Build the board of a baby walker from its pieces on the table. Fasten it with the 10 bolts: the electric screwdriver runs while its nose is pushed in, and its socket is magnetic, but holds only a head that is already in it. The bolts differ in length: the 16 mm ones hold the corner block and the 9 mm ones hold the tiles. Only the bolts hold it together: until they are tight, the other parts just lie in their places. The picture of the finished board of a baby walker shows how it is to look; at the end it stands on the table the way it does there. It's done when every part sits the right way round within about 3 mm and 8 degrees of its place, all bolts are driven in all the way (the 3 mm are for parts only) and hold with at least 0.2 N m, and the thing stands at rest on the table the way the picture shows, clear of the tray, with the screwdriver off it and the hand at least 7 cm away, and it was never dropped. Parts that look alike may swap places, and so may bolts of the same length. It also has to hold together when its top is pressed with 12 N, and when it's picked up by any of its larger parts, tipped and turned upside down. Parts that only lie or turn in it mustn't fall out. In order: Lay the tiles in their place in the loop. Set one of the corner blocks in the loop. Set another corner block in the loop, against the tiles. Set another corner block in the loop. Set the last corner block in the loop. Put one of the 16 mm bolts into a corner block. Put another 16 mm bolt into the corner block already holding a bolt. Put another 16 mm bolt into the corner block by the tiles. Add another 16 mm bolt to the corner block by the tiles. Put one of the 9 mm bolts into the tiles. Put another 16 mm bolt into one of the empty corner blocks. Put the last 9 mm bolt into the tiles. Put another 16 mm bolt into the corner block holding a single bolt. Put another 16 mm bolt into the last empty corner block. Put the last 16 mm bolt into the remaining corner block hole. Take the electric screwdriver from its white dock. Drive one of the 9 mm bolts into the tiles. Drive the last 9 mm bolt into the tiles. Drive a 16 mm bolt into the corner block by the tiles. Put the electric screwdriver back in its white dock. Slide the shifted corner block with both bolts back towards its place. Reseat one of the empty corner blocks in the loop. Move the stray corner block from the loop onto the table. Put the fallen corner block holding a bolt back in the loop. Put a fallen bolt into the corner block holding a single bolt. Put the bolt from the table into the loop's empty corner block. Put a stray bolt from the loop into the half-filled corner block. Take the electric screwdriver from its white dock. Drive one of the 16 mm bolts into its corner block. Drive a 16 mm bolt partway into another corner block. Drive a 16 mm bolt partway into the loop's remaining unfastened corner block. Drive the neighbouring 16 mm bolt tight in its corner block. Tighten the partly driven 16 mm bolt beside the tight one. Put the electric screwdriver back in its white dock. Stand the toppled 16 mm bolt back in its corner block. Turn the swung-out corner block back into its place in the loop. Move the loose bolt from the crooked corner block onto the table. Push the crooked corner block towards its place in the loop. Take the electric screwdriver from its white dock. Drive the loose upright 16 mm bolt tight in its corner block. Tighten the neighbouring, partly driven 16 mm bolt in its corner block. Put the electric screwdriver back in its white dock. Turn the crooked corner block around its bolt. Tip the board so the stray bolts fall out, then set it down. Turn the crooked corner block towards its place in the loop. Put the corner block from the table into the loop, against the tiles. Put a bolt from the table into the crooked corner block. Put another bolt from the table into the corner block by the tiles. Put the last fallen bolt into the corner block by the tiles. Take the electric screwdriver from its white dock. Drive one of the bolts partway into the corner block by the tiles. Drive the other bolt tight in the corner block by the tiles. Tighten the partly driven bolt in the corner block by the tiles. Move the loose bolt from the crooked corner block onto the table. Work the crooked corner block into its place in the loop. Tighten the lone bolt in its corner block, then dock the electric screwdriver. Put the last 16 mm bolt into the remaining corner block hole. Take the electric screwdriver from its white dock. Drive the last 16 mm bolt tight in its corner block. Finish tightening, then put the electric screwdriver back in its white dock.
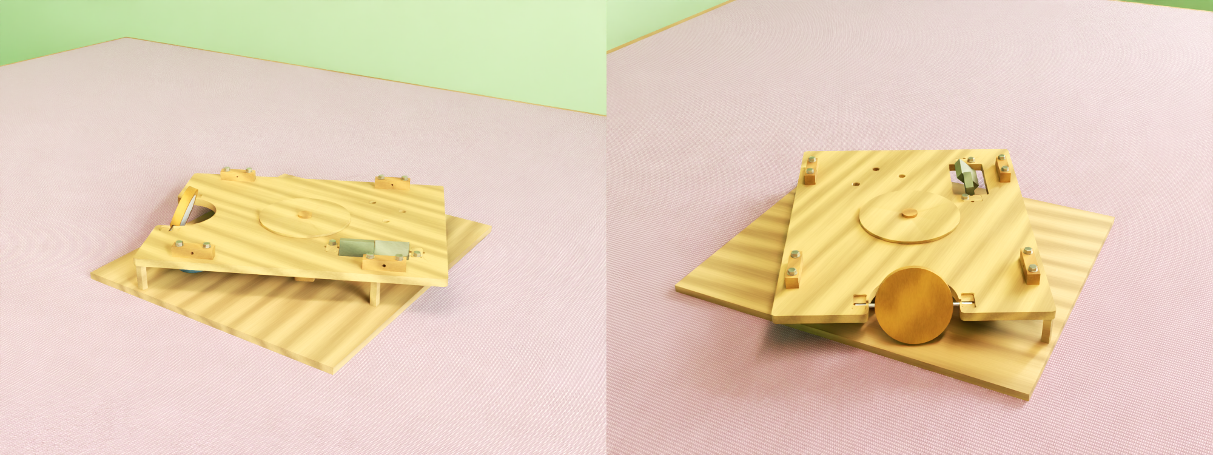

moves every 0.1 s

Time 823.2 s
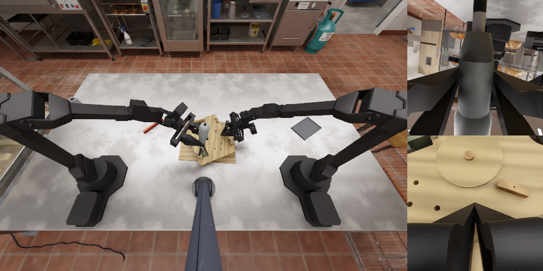C560 R521658335442582502495494600000 L502620306588525460538512592029 E500560

L501494498
L501495498
L501495498
L502495498
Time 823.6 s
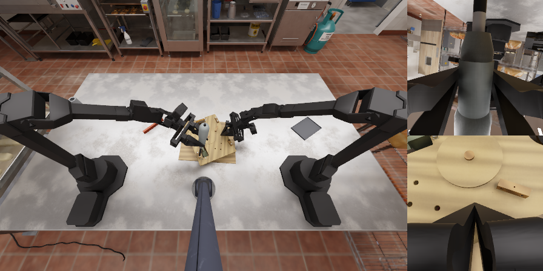C560 R521658335442582502495494600000 L502621306588525460538511592029 E500560

L502495498
L502495498
hold
hold
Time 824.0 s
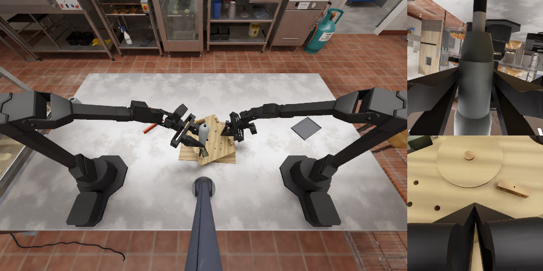C560 R521658335442582502495494600000 L502622305588525460538511592029 E500560

hold
hold
hold
hold
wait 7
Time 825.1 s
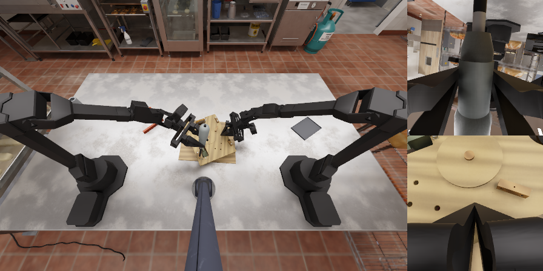C560 R521658335442582502495494600000 L502622305588525460538511592029 E500560

hold
L501493500
L501493501
hold
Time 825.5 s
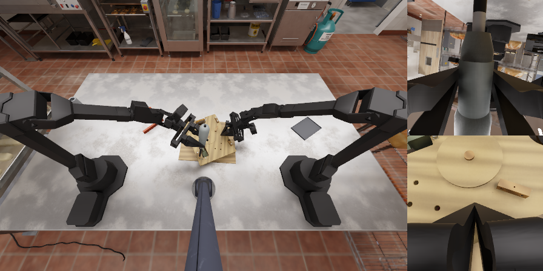C560 R521658335442582502495494600000 L502622305588525460538512592029 E500560

L501493501
L501494501
hold
L500494502
L500494502
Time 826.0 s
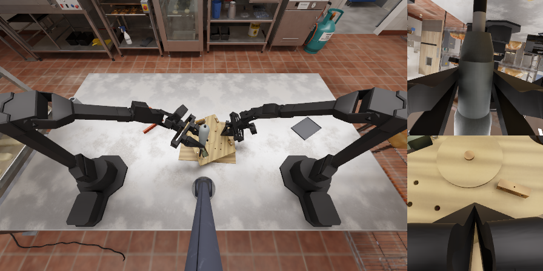C560 R521658335442582502495494600000 L502622305588525460538511592029 E500560

L500494502
L501494502
L501494501
hold
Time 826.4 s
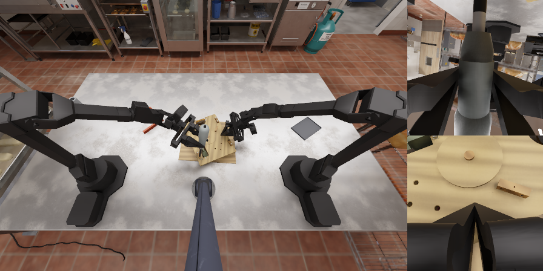C560 R521658335442582502495494600000 L502623306588525460538511592029 E500560

L501494501
hold
hold
hold
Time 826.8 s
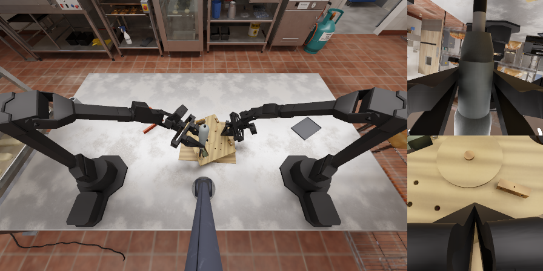C560 R521658335442582502495494600000 L502623306588525460538512592029 E500560

hold
hold
hold
hold
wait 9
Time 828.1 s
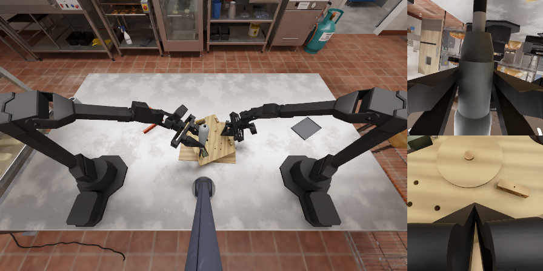C560 R521658335442582502495494600000 L502623306588525460538512592029 E500560

hold
hold
hold
R503507496
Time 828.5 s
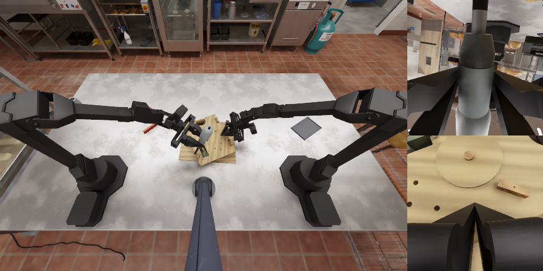C560 R521658335442582502495494600000 L502623306588525460538512592029 E500560

hold
hold
hold
hold
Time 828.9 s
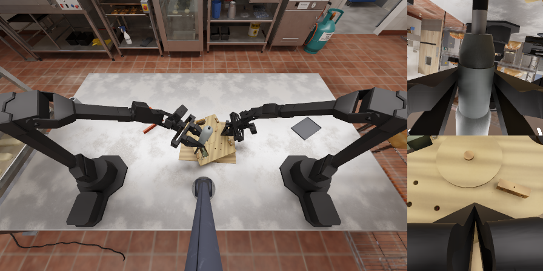C560 R521658335442582502495494600000 L502623306588525460538512592029 E500560

hold
hold
hold
hold
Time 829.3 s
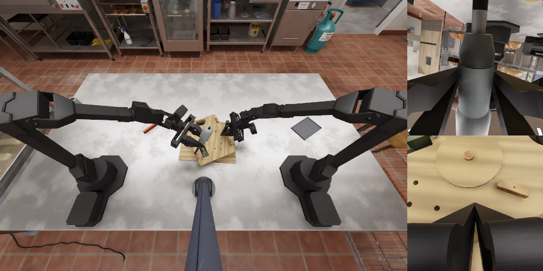C560 R521658335442582502495494600000 L502623306588525460538512592029 E500560

hold
hold
hold
hold
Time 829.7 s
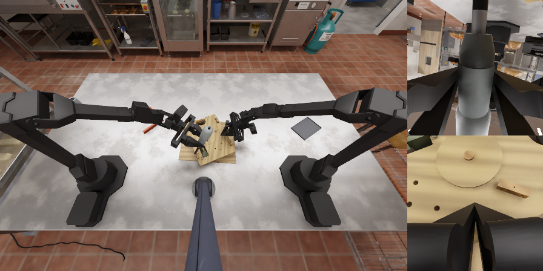C560 R521658335442582502495494600000 L502623306588525460538512592029 E500560

hold
hold
hold
hold
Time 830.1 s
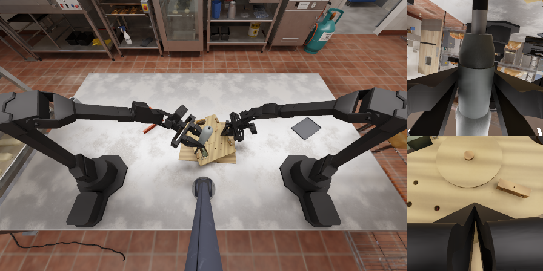C560 R521658335442582502495494600000 L502623306588525460538512592029 E500560

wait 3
L501492499
L500488498501500496500
L498484497502500495500
L495483495503500493500
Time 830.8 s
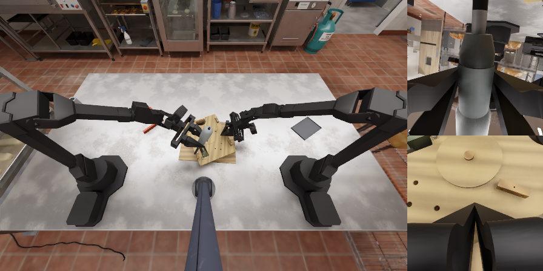C560 R521658335442582502495494600000 L501624306588525460538511592029 E500560

L493482493504501492500
L492480492505501490500
L492480491505500490500
L493481492504500491500
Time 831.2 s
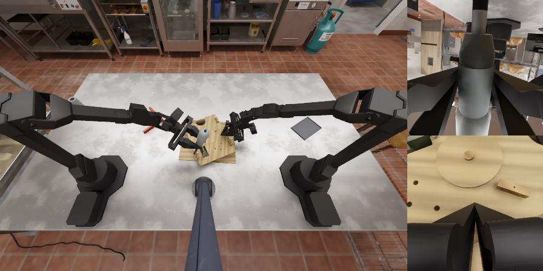C560 R521658335442582502495494600000 L499624304589523461539505592029 E500560

L495482493503500492500
L497488496501500494500
L499494498500500497500
L500498498500500499500
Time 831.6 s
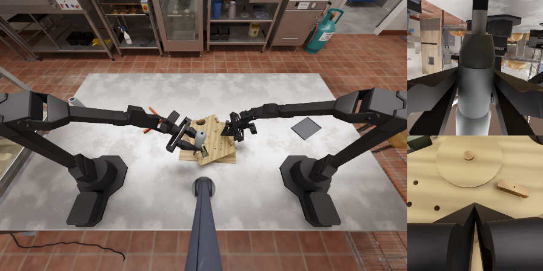C560 R521658335442582502495494600000 L498624303590521461539502592029 E500560

L500500499
L500503499500500500500
L500503499500500500500
L500501499
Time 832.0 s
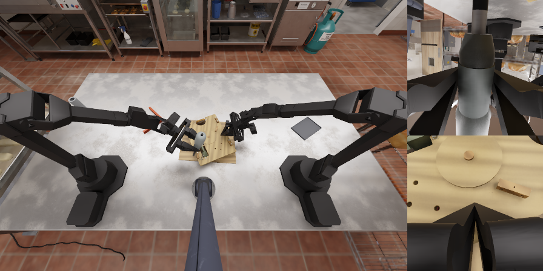C560 R521658335442582502495494600000 L497626303589522461539503592029 E500560

L501498499500500499500
hold
hold
hold
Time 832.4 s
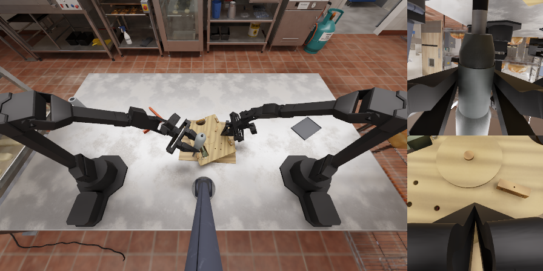C560 R521658335442582502495494600000 L497627302589523461540503592029 E500560

hold
hold
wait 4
L502494500
L502495500
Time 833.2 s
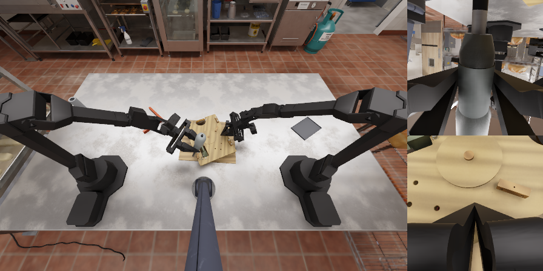C560 R521658335442582502495494600000 L497627302589523461540503592029 E500560

hold
hold
hold
L502494500500500498500
hold
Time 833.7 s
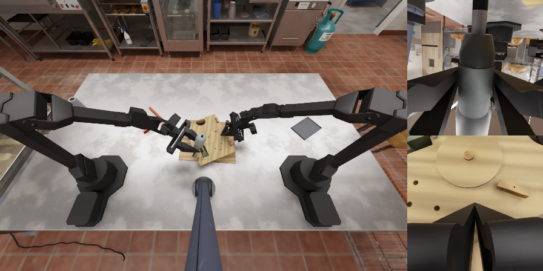C560 R521658335442582502495494600000 L497628302589523461540503592029 E500560

hold
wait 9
L502491500
L503483501501500496500
L503476501501500495500
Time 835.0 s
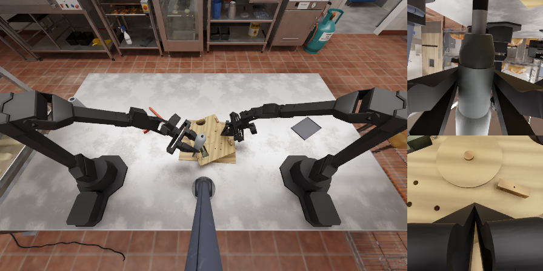C560 R521658335442582502495494600000 L497628302589523461540503592029 E500560

L504472501501500494500
L504467502502499493500
L504466502
L503467502
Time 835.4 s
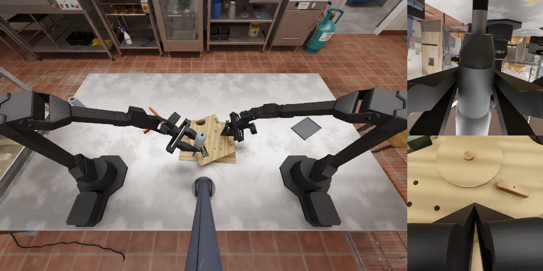C560 R521658335442582502495494600000 L497625303589522461539503592029 E500560

L502468501
L501469501502500495500
L501469501
L501469501
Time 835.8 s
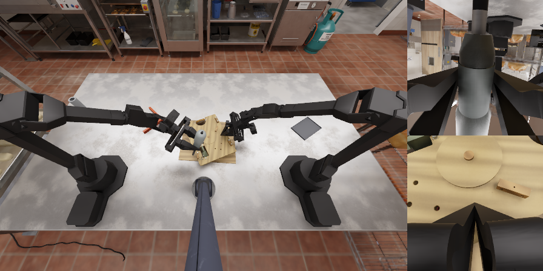C560 R521658335442582502495494600000 L497622303589522461539503592029 E500560

L502468501
L502469501
L502472501
hold
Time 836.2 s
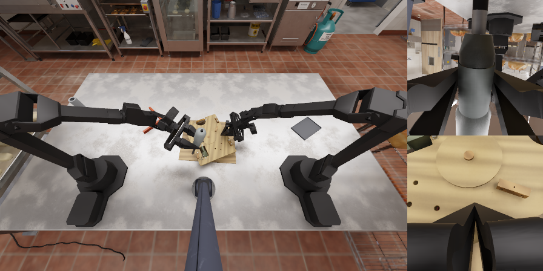C560 R521658335442582502495494600000 L497619303589522461539503592029 E500560

hold
hold
hold
hold
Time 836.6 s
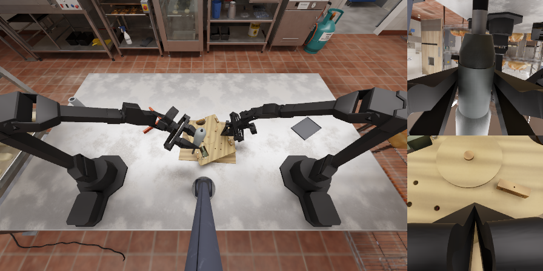C560 R521658335442582502495494600000 L497619303589522461539503592029 E500560

hold
hold
hold
hold
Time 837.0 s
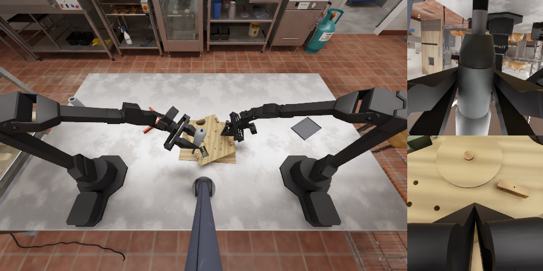C560 R521658335442582502495494600000 L497619303589522461539503592029 E500560

hold
hold
hold
hold
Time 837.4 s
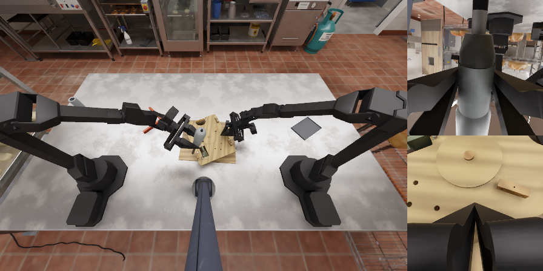C560 R521658335442582502495494600000 L497619303589522461539503592029 E500560

hold
hold
hold
hold
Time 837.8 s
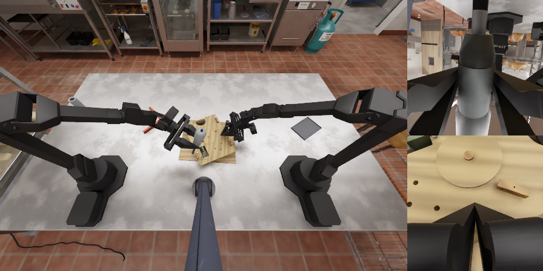C560 R521658335442582502495494600000 L497619303589522461539503592029 E500560

hold
hold
hold
hold
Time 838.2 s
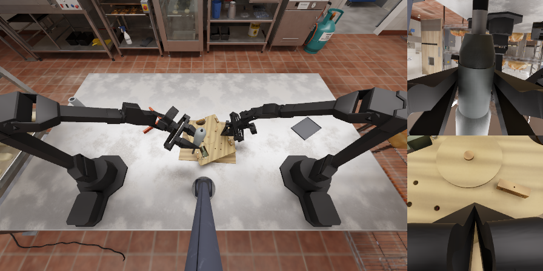C560 R521658335442582502495494600000 L497619303589522461539503592029 E500560

hold
hold
hold
hold
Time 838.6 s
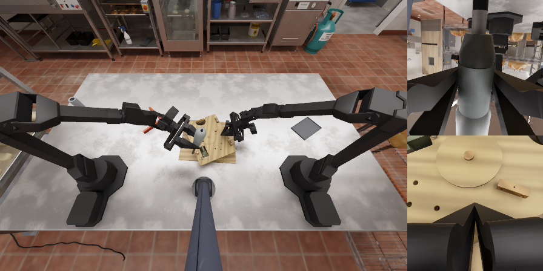C560 R521658335442582502495494600000 L497619303589522461539503592029 E500560

hold
hold
hold
hold
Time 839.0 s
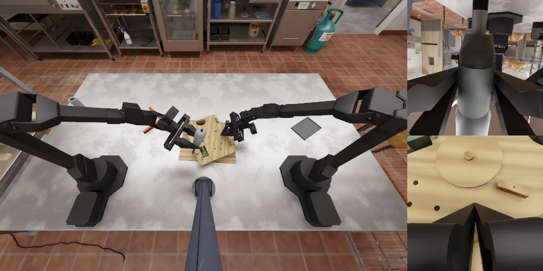C560 R521658335442582502495494600000 L497619303589522461539503592029 E500560

hold
hold
hold
hold
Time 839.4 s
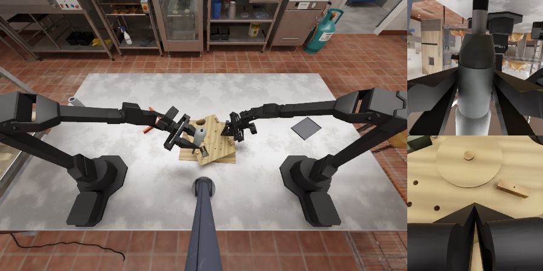C560 R521658335442582502495494600000 L497619303590522461539503592029 E500560

hold
hold
hold
hold
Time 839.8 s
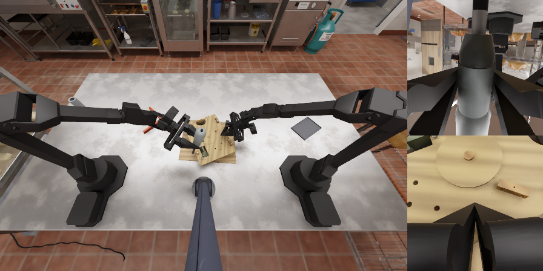C560 R521658335442582502495494600000 L497619303590522461539503592029 E500560

hold
hold
hold
hold
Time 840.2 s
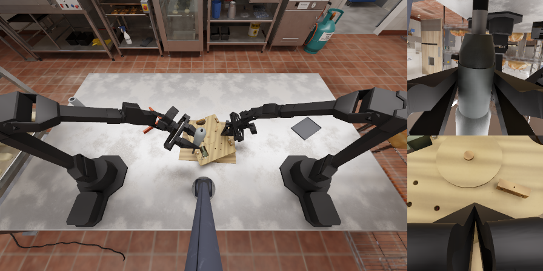C560 R521658335442582502495494600000 L497618303590522461539503592029 E500560

hold
hold
hold
hold
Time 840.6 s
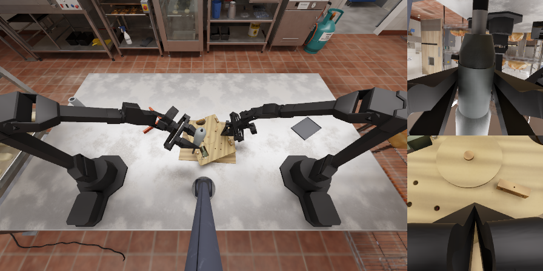C560 R521658335442582502495494600000 L497618303590522461539503592029 E500560

hold
hold
hold
hold
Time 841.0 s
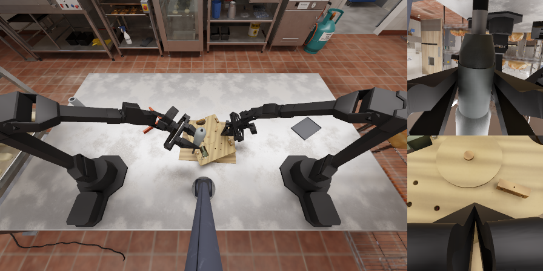C560 R521658335442582502495494600000 L497618303590522461539503592029 E500560

hold
hold
hold
hold
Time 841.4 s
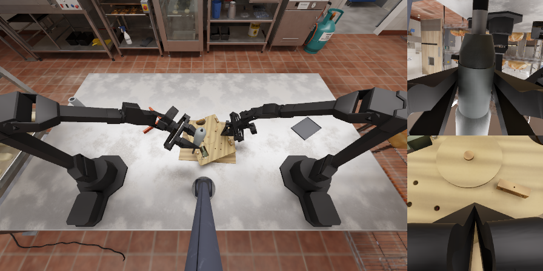C560 R521658335442582502495494600000 L497618303590522461539503592029 E500560

hold
hold
hold
hold
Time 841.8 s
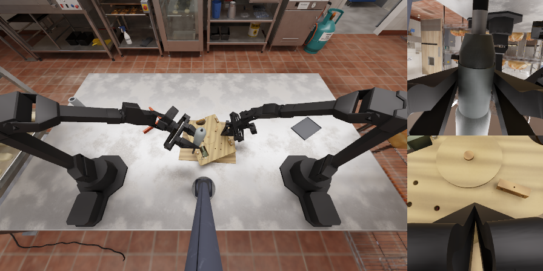C560 R521658335442582502495494600000 L497618303590522461539503592029 E500560

hold
hold
hold
hold
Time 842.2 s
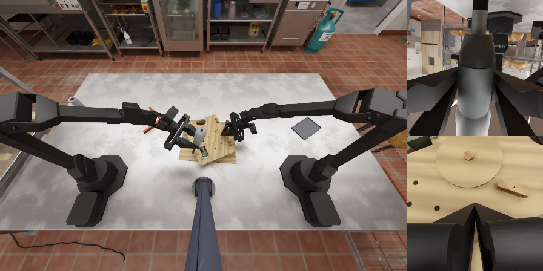C560 R521658335442582502495494600000 L497618303590522461539503592029 E500560

hold
hold
hold
hold
